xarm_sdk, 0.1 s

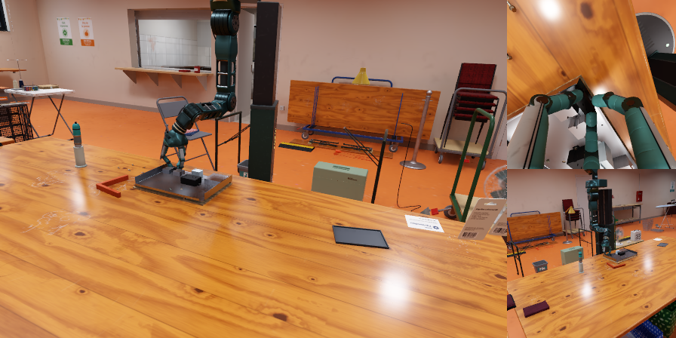R 225 254 33, 0 0 -100, -97 -26 0, 22, tips 0 -24 152, 9 5 147, -21 12 151. Base. Camera -260 1491 494, 11 -94 -34, -99 -14 5
arm.set_servo_cartesian([224.6, 253.8, 32.7, 180.0, -0.1, -74.8])
arm.set_gripper_position(125)
arm.move_thumb(0.0, -23.9, 151.6)
arm.move_index(8.6, 5.0, 147.3)
arm.move_middle(-20.5, 11.9, 151.1)
base.move(0.0, 0.0, 0.0)

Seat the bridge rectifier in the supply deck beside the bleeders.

arm.set_servo_cartesian([224.0, 256.6, 31.6, 179.9, -0.2, -74.8])
arm.set_gripper_position(32)
arm.move_thumb(0.0, -17.8, 149.4)
arm.move_index(7.7, 5.0, 147.5)
arm.move_middle(-10.2, 8.2, 147.3)
